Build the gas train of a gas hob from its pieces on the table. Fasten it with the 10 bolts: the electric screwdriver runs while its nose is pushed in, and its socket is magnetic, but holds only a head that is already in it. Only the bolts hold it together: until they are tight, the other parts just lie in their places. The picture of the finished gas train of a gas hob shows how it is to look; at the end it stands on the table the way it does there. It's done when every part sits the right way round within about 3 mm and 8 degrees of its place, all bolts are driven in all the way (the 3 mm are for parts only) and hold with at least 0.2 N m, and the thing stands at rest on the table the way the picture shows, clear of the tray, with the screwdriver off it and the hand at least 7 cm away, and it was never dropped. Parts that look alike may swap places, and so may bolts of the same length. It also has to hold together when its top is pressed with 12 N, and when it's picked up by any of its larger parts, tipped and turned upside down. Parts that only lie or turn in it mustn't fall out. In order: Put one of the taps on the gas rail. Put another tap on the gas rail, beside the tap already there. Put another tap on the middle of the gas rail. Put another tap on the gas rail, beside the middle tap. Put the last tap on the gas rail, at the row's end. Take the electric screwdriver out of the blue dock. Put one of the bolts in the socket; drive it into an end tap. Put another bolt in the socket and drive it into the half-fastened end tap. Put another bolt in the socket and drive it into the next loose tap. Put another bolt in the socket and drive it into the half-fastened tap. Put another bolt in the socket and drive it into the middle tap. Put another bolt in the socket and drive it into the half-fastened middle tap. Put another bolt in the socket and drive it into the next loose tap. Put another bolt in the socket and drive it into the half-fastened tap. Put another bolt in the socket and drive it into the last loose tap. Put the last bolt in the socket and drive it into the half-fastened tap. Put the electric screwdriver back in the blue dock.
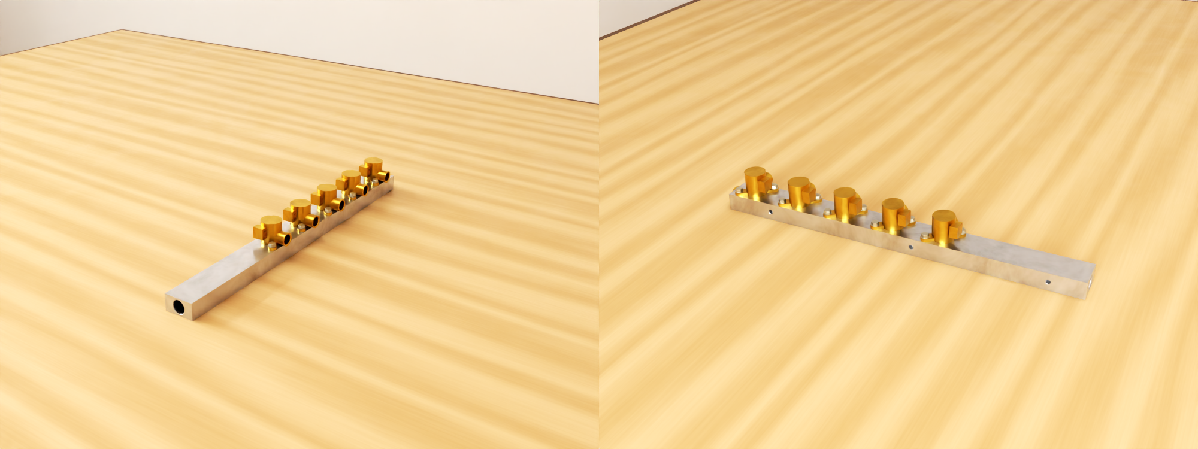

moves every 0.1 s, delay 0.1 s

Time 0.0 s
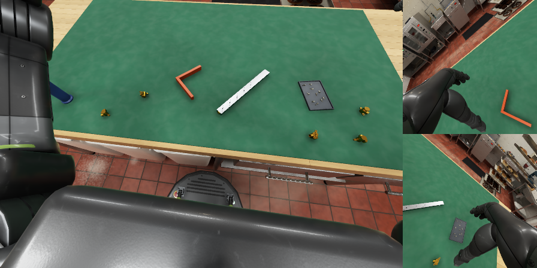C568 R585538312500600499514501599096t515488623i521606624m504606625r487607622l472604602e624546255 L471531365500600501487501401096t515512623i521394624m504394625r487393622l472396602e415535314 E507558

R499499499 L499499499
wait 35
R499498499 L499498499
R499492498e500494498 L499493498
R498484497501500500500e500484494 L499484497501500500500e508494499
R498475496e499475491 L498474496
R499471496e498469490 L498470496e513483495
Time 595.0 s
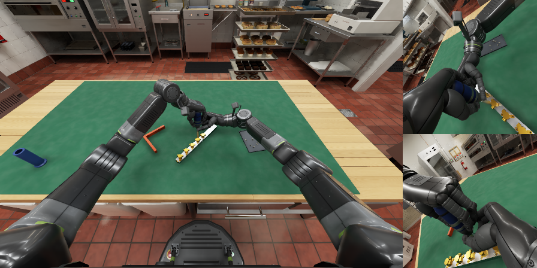C550 R493615358419532451448501586008t515531624i516561626m507545562r490543556l478542551e578592291 L493608359501600501414502450025t519474624i523433625m505436625r490457556l478458550e424589294 E500546

Rt501497499i500504499m500500501 Lt501466487
Rt500490500i499511500m500499505r500499502l500499501
Rt500488501i499513500m500499506r500498506l501498505
Rt500493501i499507500m499500506r500498504l500498504
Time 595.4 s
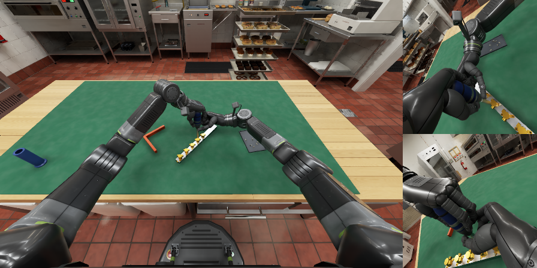C550 R494615359419532451449501586018t515524624i516569625m507545565r490542557l478541552e578592292 L493608359501600501414502450025t519474624i523433625m505436625r490457556l478458550e424590294 E500546

Rt500498500m499500506r500497504l501498504
Rt500501500m500499505r500499505l501498503
Rt500501500m500499504
R500503499500500499500m500500502l500500502
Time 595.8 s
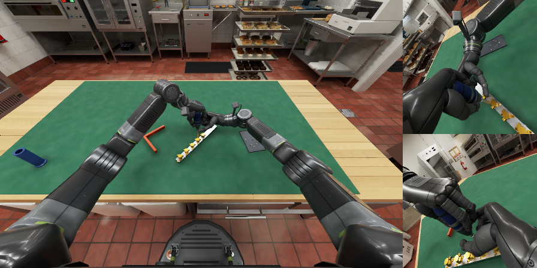C550 R494615359419532451449501586024t515519624i515574625m506544572r490540563l479538557e578592292 L493608359501600502414502450025t519474624i523433625m505436625r490457556l478458550e424590294 E500546

R502506498501501497500r500500502
R506511498502501492500m500500501r500500501
R510514498503502487500l500501501
R515515498504502484500
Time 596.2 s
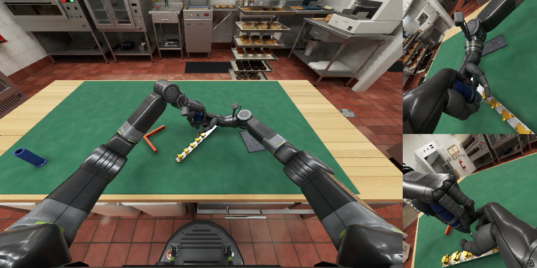C550 R495619359421538452450503586024t515520624i515574625m506544574r490540566l479538558e581591291 L493608359501600502414502450025t519474624i523433625m505436625r490457556l478458550e424590294 E500546

R519515497504503483500
R518516497504502486500
R513516497503501490500
R506517497501500494500
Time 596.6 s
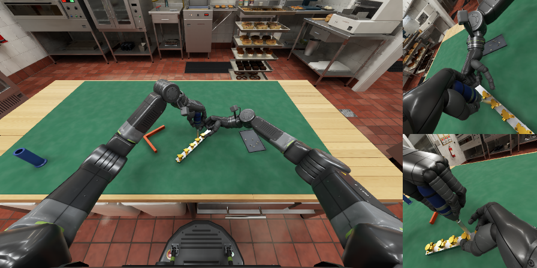C550 R502626358429556457454508588024t515520624i515574625m506543574r490540566l479539559e587588290 L493608359501600502414502450025t519474624i523433625m505436625r490457556l478458550e424590294 E500546

R502514498
R501512499e497502500
R501507500
R501506500
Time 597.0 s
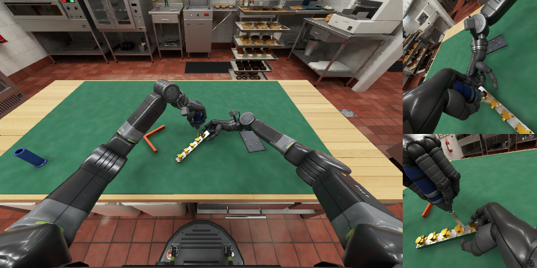C550 R504631358431559458454509588023t515520624i516573625m506543574r490540566l479539559e587589290 L493608359501600502414502450025t519474624i523433625m505436625r490457556l478458550e424590294 E500546

R501506500i498501501
hold
hold
Ri497504500
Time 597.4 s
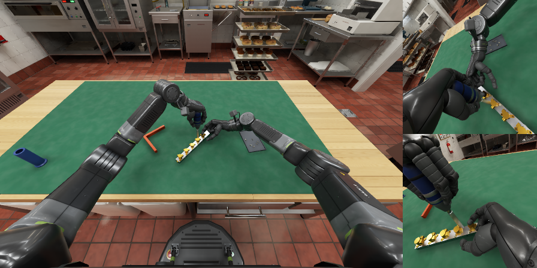C550 R504632359430558458454508588022t515520624i517571625m506543574r490540566l479539559e586589291 L493608360501600502414502450025t519474624i523433625m505436625r490457556l478458550e424590295 E500546

hold
Ri496505500 Lm500515493
R502506498
Ri496506501
Ri496506501
Ri495506500
Ri495507500
hold
hold
R502507499499501498500i495508500
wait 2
